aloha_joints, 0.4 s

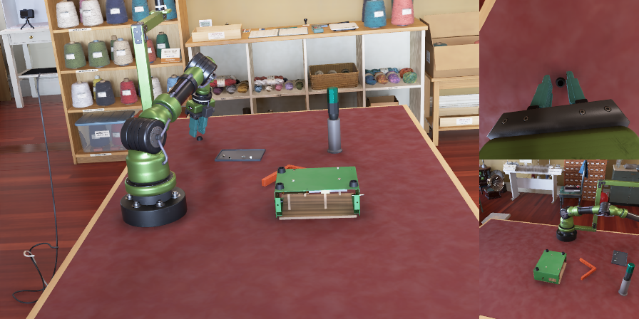R joints -62 67 45 56 -48 68 115, 36 611 31, -24 21 -95, 64 77 1, 31. Camera 380 -1506 680, -9 94 -34, 99 7 -8
[-1.075, 1.167, 0.783, 0.985, -0.840, 1.182, 2.012, 0.32]

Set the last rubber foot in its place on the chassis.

[-1.058, 1.203, 0.823, 0.991, -0.898, 1.166, 2.039, 0.32]
